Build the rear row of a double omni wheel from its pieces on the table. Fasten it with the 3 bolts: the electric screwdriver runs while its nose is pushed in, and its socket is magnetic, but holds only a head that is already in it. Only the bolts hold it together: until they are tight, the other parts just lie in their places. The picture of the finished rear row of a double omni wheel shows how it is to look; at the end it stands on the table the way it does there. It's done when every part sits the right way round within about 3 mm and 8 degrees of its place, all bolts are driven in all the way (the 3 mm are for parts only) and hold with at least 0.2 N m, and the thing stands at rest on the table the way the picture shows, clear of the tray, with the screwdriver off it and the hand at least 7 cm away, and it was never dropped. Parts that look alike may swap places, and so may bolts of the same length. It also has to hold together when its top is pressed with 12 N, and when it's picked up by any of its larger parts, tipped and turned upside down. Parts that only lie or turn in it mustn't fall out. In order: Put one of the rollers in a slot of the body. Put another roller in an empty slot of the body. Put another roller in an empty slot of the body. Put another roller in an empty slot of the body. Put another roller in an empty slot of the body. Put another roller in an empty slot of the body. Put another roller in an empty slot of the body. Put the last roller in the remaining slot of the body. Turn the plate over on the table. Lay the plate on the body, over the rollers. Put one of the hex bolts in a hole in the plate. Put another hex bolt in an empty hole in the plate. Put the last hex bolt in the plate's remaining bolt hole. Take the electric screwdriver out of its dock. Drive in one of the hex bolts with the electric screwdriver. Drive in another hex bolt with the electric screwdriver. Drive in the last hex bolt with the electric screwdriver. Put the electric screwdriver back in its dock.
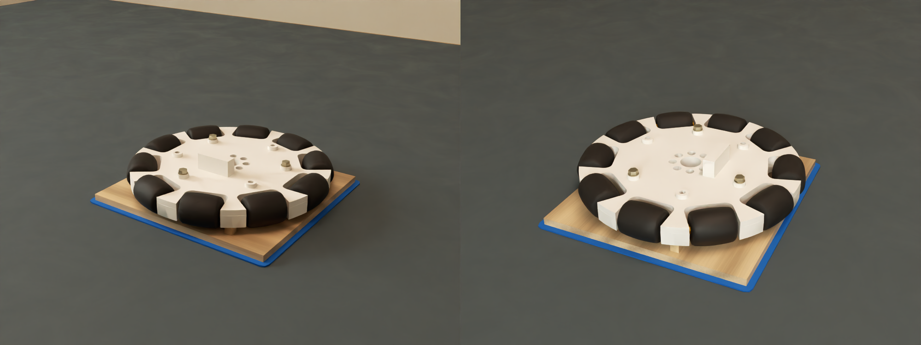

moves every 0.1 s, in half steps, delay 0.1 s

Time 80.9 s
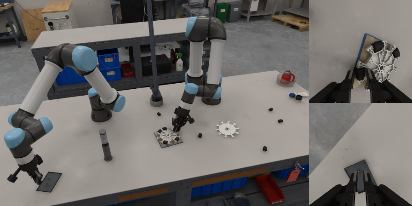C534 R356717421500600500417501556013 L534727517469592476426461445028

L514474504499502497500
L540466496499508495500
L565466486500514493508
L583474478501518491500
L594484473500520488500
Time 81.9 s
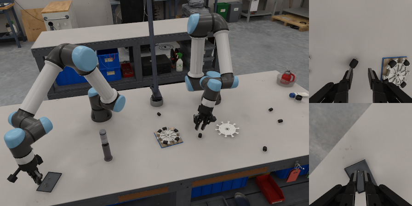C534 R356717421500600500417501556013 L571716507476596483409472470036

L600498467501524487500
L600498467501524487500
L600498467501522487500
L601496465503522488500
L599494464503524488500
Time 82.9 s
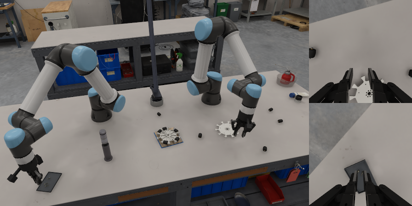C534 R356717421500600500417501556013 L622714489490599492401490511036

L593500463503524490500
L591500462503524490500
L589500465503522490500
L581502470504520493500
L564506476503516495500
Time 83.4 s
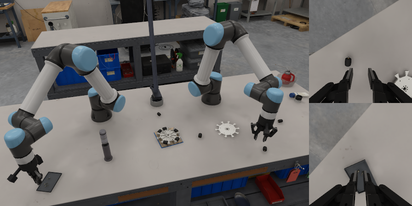C534 R356717421500600500417501556013 L649714478497600498406498534036

L543510484501510494500
L521514492500506496500
L507510497
hold
L500498500
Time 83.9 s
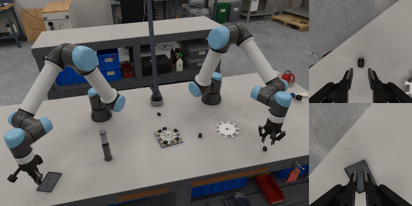C534 R356717421500600500417501556013 L657716475500600500409500541036

hold
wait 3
L500508500500502500500
L497524501500506500500
L496540500500506500500
L497550498500504500500
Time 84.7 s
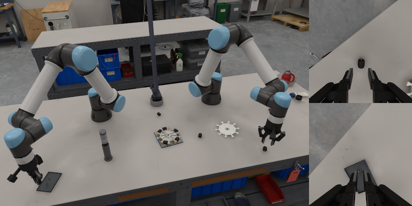C534 R356717421500600500417501556013 L657718475500600499410500543036

L498546499500504500500
L500530500500502500500
L501514498
L500506500
hold
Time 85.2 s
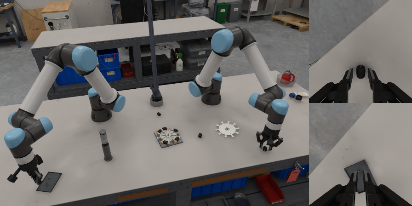C534 R356717421500600500417501556013 L657728475500600500411500545036

L500500500
L500500500500500500464
hold
hold
hold
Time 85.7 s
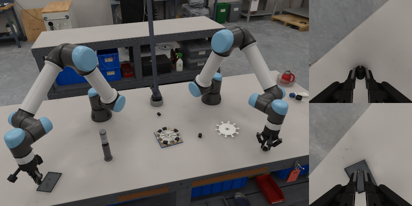C534 R356717421500600500417501556013 L657728475500600500411500545020

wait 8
L500496500
L497484501
L486470503501498503500
L459460510501494505500
L430458519503492507500
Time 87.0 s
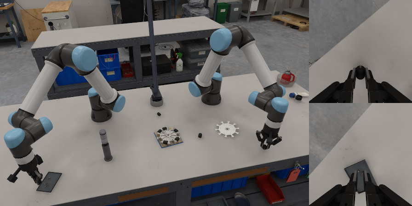C534 R356717421500600500417501556013 L654724476499600500410499544020

L411470523505490508500
L397480527504488509500
L394488532504488512500
L395490530504488512500
L395492527504486512500
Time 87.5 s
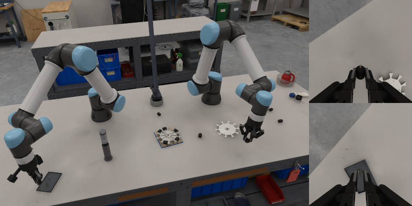C534 R356717421500600500417501556013 L629717483491600502407491534020

L395496523505486510500
L396498526507488511500
L395498527506488513500
L391496530504488512500
L392496528505488510500
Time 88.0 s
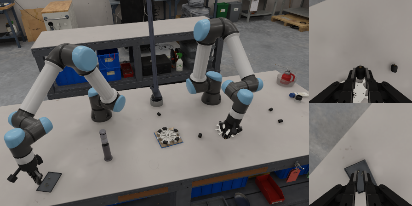C534 R356717421500600500417501556013 L600716490481598506404480522020

L394496529507488511500
L396498533507488511500
L394498532507488511500
L394498529507488511500
L395498527507488511500
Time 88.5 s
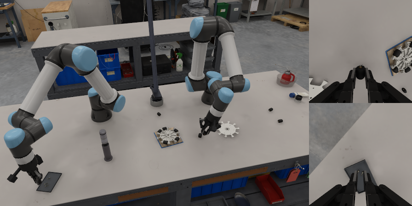C534 R356717421500600500417501556013 L571715499473596509405472510020

L395498527507488511500
L396504528507488511500
L401512529505488510500
L417518522505490510500
L435520510505492508500
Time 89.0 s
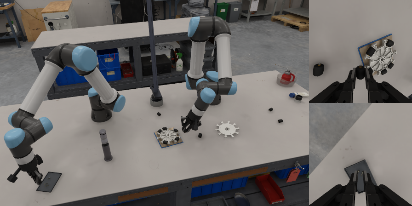C534 R356717421500600500417501556013 L544717507464592512407464497020

L463524503
L486522501501498503500
hold
hold
L501500498
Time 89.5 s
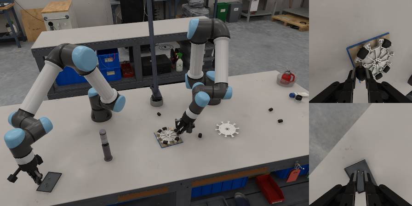C534 R356717421500600500417501556013 L537721508461591513408461494020

hold
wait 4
L500504500
L500512500
L500518500500502500500
L500518500
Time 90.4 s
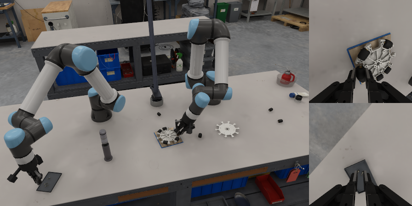C534 R356717421500600500417501556013 L537722508461591513408461494020

L500514500
L499508497
L499504497
L499502497
L499502497497500501500
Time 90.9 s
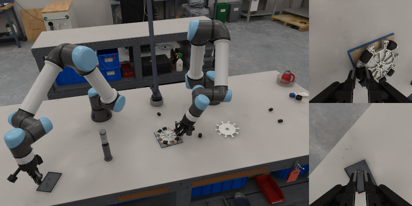C534 R356717421500600500417501556013 L537726507461591513408461495020

L499504497491500499500
L498506499486500501500
L500506500481500500500
L499506502481500500515
L497504501488498500508
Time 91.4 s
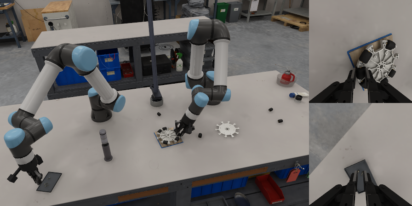C534 R356717421500600500417501556013 L537726508461592503408461499021

L498502499
hold
hold
hold
hold
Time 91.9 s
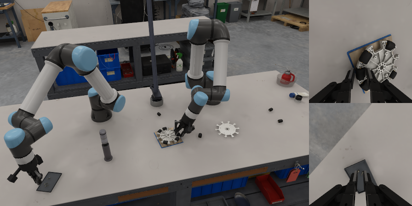C534 R356717421500600500417501556013 L537727507461592500408461500028

hold
hold
hold
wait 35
L504490500
L510474499500500500508
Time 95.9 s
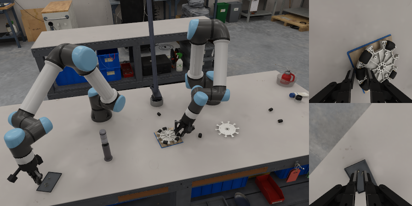C534 R356717421500600500417501556013 L537727508461592500408461500028

L529460499497506493500
L554456500496512484500
L572458501496516476500
L580472499496520472500
L579484497495522469500
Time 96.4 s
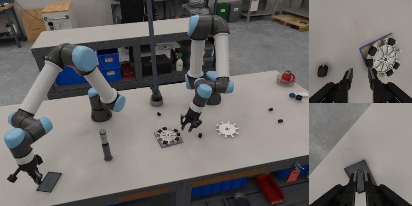C534 R356717421501600500417501556013 L549716507472596500404472509036

L572490497496524467500
L564494499499520471500
L557498499498518476500
L542506500500514481500
L526514499501508487500
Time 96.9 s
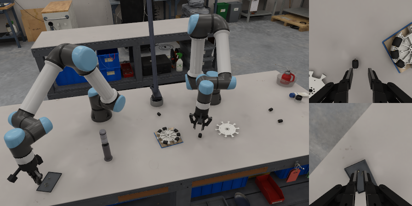C534 R356717421500600500417501556013 L567714507495600500404495528036

L513514501
hold
L502502501
hold
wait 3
L500504500
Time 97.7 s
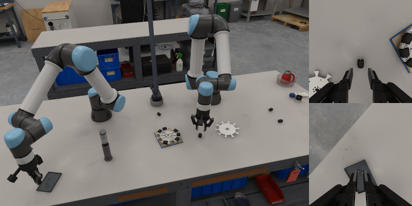C534 R356717421500600500417501556013 L570717507499600500405499530036

L499520502498498499500
L498536503498496499500
L499546502
L502544501500498500500
L503532499
